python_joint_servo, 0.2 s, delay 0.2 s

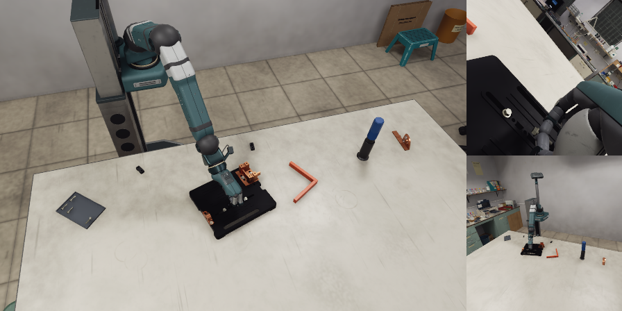R joints 73 59 83 -10 -4, 280 -672 34, 1 -19 -98, 34 -92 19, 0, tips 18 38 105, 20 51 107, 7 45 63. Torso joints 606. Base. Camera 114 -1281 1047, 17 62 -76, 97 -25 0
arm.servo_j([1.272, 1.022, 1.457, -0.169, -0.074])
arm.gripper.move(0.000)
arm.move_thumb(0.018, 0.038, 0.105)
arm.move_index(0.020, 0.051, 0.107)
arm.move_middle(0.007, 0.045, 0.063)
torso.move(0.606)
base.move(0.000, 0.000, 0.000)

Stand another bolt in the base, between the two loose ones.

arm.servo_j([1.272, 1.026, 1.451, -0.173, -0.073])
arm.move_thumb(0.019, 0.045, 0.103)
arm.move_index(0.021, 0.042, 0.100)
